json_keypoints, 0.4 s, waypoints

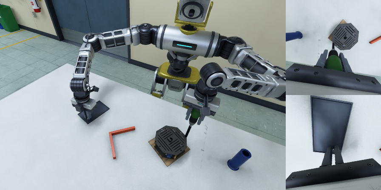R 465 -397 23, 3 -1 -100, 2 100 -1, 10. L 438 111 195, 2 0 -100, -17 -99 0, 36. Base. Camera 856 24 658, -70 -21 -68, -32 95 4
{"right": {"points": [460.9, -395.4, 142.8, 464.8, -411.5, 23.0, 465.4, -381.5, 22.7]}, "left": {"points": [435.4, 111.5, 314.6, 432.9, 83.2, 194.6, 442.5, 138.7, 194.6]}, "base": [0.0, 0.0, 0.000]}

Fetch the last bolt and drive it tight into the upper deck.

{"right": {"points": [460.4, -395.4, 134.3, 464.3, -409.9, 14.5, 464.9, -382.9, 14.2]}, "left": {"points": [435.5, 111.5, 314.3, 433.7, 88.1, 194.4, 441.7, 133.9, 194.3]}, "base": [0.0, -0.1, 0.000]}
